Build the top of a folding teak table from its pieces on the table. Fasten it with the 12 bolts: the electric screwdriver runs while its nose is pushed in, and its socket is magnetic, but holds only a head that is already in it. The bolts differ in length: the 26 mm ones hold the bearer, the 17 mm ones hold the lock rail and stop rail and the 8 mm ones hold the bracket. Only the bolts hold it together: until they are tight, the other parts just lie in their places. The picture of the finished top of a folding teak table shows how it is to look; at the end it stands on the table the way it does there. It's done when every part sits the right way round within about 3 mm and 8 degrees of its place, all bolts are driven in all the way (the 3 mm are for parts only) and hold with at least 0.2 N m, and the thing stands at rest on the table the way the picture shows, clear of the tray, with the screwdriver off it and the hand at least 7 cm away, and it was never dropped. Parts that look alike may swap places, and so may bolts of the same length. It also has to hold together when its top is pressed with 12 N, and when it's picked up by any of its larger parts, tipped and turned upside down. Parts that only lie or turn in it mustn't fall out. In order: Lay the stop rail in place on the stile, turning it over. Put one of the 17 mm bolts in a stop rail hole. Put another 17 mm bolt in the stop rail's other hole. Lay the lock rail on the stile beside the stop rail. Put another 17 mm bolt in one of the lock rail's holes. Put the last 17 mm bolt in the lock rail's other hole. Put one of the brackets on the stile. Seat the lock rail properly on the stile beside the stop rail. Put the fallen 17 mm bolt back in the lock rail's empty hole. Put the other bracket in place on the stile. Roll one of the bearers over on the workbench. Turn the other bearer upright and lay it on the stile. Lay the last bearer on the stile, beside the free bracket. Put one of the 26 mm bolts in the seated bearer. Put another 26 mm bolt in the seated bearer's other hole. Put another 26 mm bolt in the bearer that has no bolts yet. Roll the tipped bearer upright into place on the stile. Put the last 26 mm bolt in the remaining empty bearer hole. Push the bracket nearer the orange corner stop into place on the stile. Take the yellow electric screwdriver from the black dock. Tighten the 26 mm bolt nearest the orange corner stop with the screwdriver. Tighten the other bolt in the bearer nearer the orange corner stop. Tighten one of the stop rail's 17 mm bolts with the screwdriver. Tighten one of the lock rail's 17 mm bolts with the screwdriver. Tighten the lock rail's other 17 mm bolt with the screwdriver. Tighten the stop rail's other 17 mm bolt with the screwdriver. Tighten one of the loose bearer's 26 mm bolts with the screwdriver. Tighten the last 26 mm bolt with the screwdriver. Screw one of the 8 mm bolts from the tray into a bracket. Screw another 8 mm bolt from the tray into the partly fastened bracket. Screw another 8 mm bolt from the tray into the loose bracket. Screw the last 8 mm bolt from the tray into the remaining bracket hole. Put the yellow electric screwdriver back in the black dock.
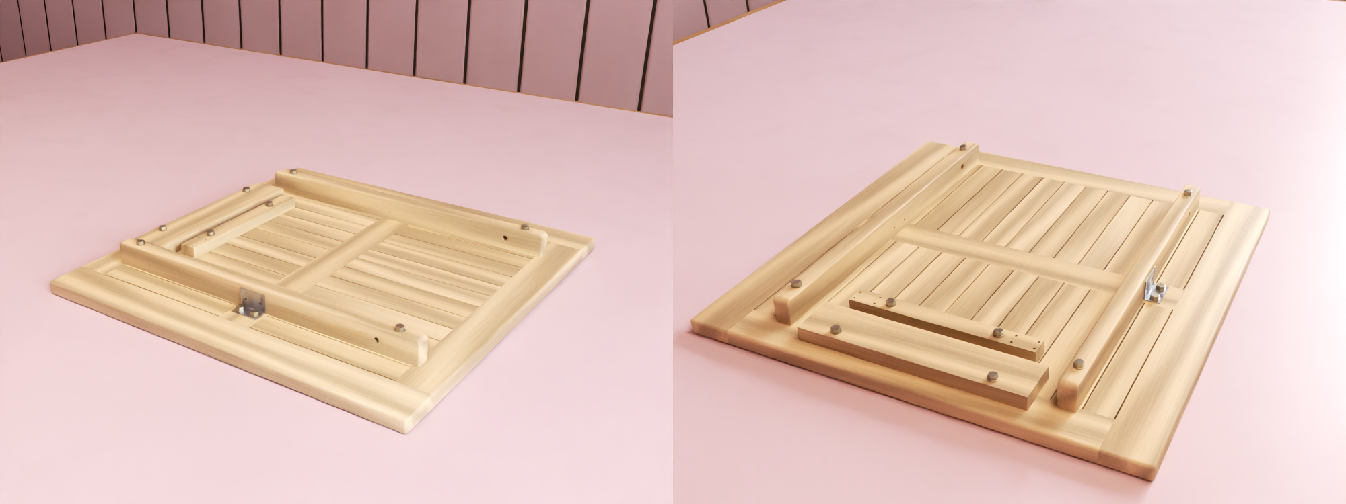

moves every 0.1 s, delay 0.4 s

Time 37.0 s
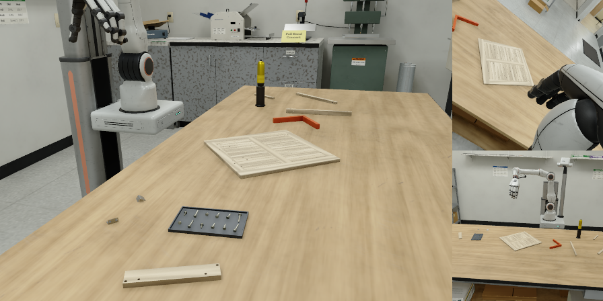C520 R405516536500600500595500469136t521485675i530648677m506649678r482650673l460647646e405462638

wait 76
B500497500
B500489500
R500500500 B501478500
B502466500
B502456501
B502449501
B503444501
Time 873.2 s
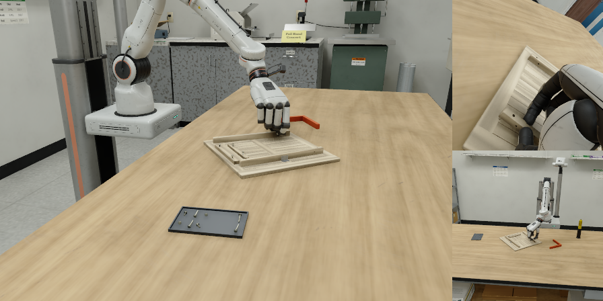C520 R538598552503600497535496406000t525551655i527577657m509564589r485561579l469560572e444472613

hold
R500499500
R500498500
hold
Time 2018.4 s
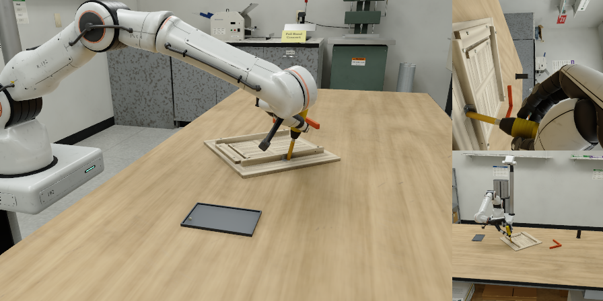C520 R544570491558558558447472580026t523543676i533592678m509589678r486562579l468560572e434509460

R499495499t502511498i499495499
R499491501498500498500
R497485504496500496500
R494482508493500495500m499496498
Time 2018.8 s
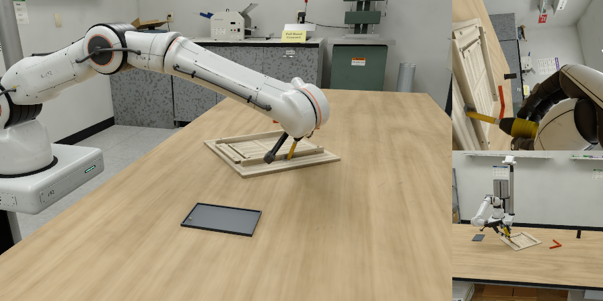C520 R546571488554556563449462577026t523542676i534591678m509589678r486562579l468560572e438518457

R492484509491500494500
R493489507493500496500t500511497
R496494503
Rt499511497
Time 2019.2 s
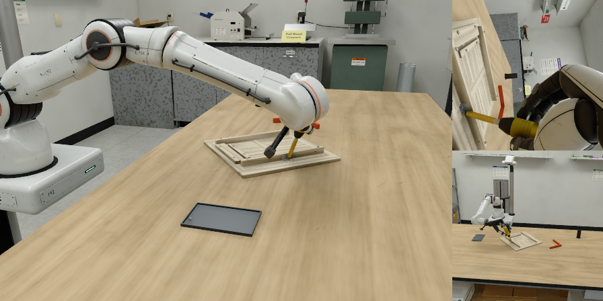C520 R546568489556556561448466578027t524542677i534592678m509588678r486562579l468560572e436514458

hold
hold
hold
hold
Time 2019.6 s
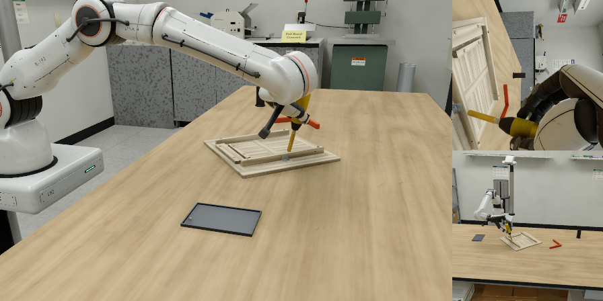C520 R544564491559558556447476581026t525543677i533592679m508588678r486562579l468560572e432504461

Rt499511497
Rt498511497
hold
hold
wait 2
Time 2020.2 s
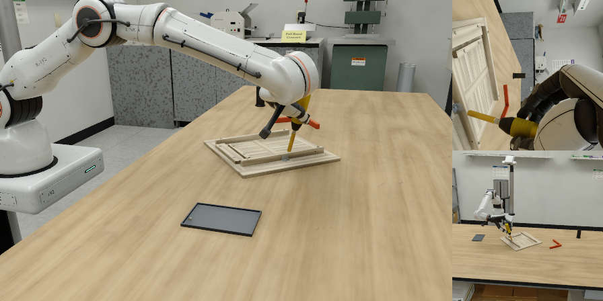C520 R544564491559558556447476581026t524543677i533592679m508588678r486562579l468560572e432504461

hold
Rt498511497
hold
hold
Ri500495499m501497499
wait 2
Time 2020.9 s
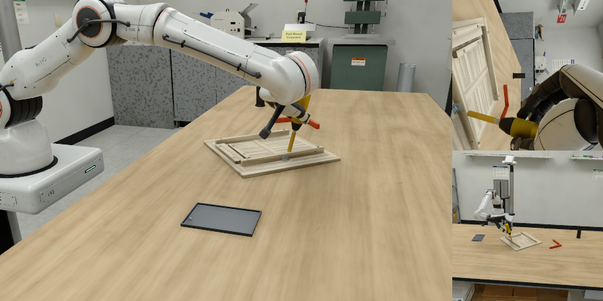C520 R544564491559558556447476581027t524543677i533592678m508588678r486562579l468560572e432504461

hold
hold
hold
hold
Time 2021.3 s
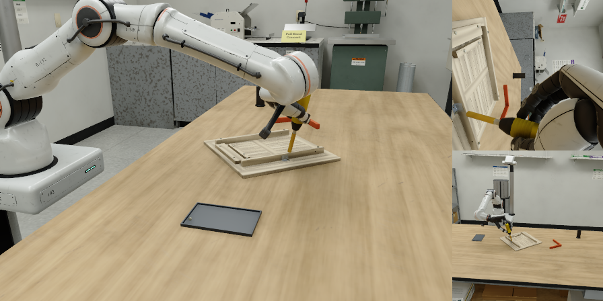C520 R544564491559558556447476581027t523542677i534592678m509589678r486562579l468560572e432504461

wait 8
Rt498511497
hold
hold
hold
hold
hold
Rm499496498
hold
hold
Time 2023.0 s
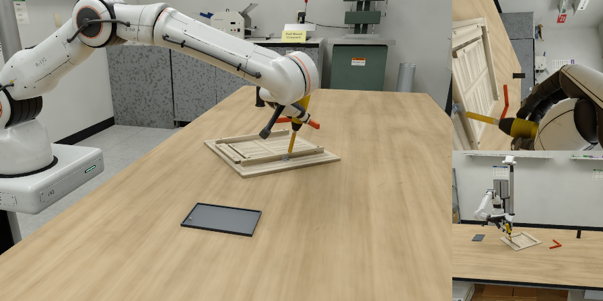C520 R544564491559558556447476581027t523542677i534591678m509589678r486562579l468560572e432504461

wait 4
R498497499t500510497i499494498m500495498
R498485499
R499473500
R499477500i499495499
R499492500
hold
hold
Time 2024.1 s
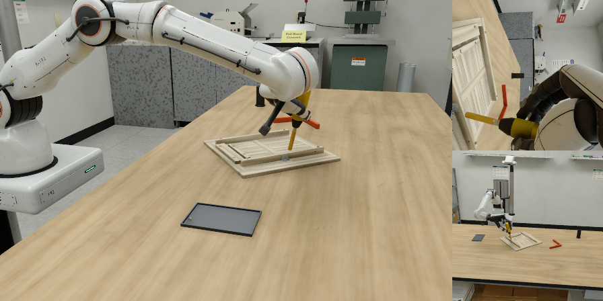C520 R544560491559558556447476581027t522542676i534591678m509589678r486562579l468560572e432504461

hold
hold
B500497500
B500487500
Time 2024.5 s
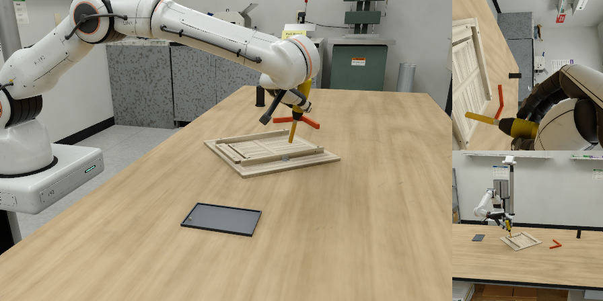C520 R544557491559558556447476581027t523542676i534591678m509589678r486562579l468560572e431502462

B500472500
B500459500
B500449500
B500444500
B500441500
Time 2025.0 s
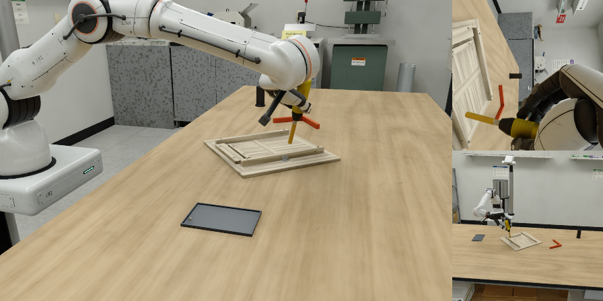C520 R543557488559559556447476581027t523542676i534591678m509589678r486562579l468560572e430502460

B500442500
B500448500
B500458500
B500469500
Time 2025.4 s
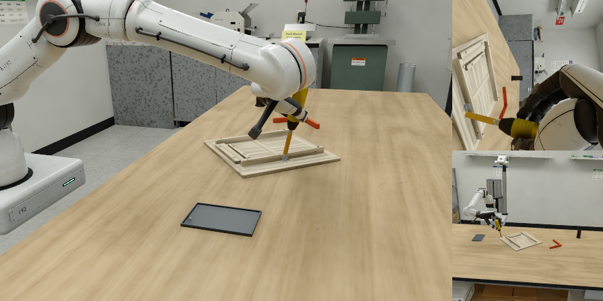C520 R537557469559558556447476581027t523542676i534591678m509589678r486562579l468560572e424502440

B500483500
hold
hold
hold
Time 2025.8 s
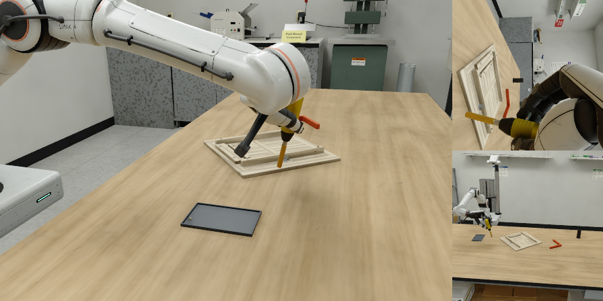C520 R530556445559558556447476581027t523542676i534591678m509589678r486562579l468560572e417502418

R498498499
hold
hold
hold
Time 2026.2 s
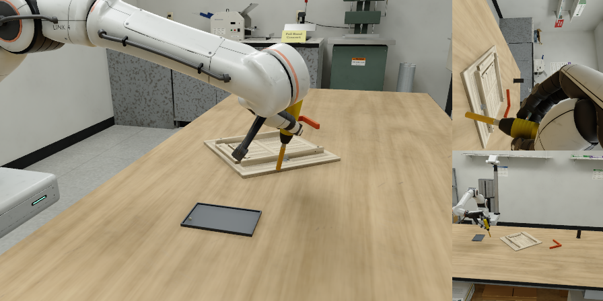C520 R529557444559558556447476581027t523542676i534591678m509589678r486562579l468560572e416503414

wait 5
R497498499
R492499497499501500500
R484500494498503499500
R474501491496505499500
R465501488495506499500
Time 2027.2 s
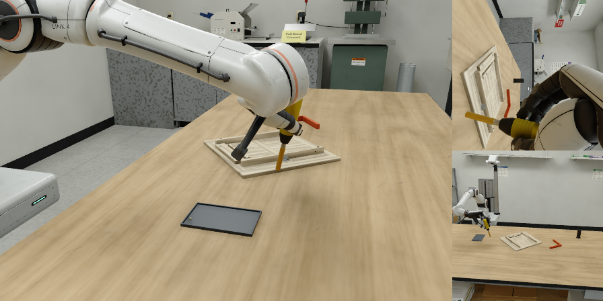C520 R529557443559558556447476581027t523542676i534591678m509589678r486562579l468560572e416502414

R458502486493508499500
R455504485492508499500
R454504485493508499500
R453504484493508499500
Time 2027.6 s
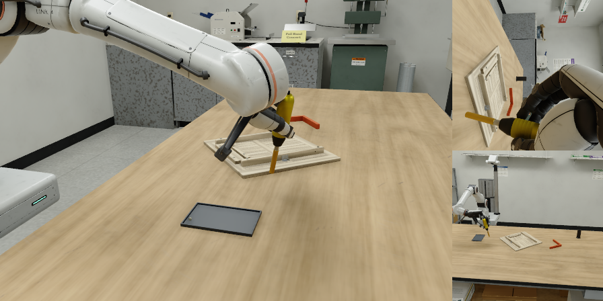C520 R523558441562559551450479584027t523542676i534591678m509589678r486562579l468560572e409493415

R453504484492508499500
R455504484492508500500
R457504485493508500500
R460505487494507500500
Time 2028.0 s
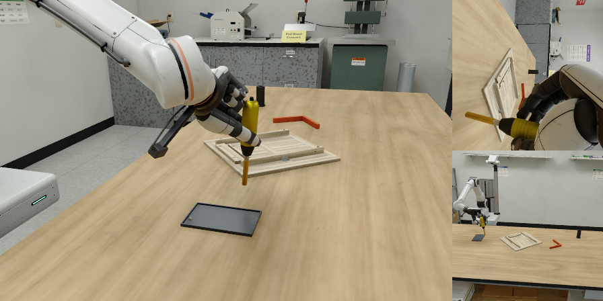C520 R504560434570561536462490592027t523542676i534591678m509589678r486562579l468560572e389476419

R467506489495506500500
R477506492496504500500
R488505496497502501500
R494503498
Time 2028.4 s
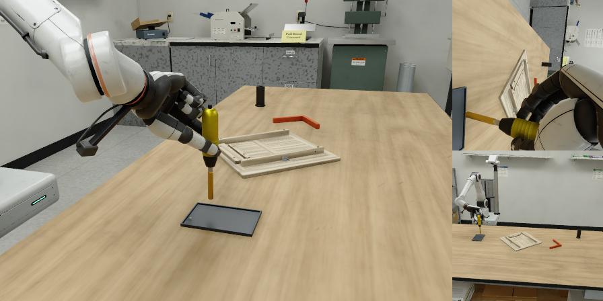C520 R485562426576562520474501597027t523542676i534591678m509589678r486562579l468560572e369466425

hold
hold
Rt499510498
hold
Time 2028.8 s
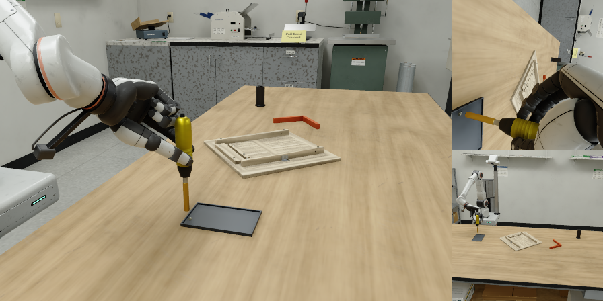C520 R474565422578562510481507598026t523542676i534591678m509589678r486562579l468560572e360464429

hold
hold
hold
hold
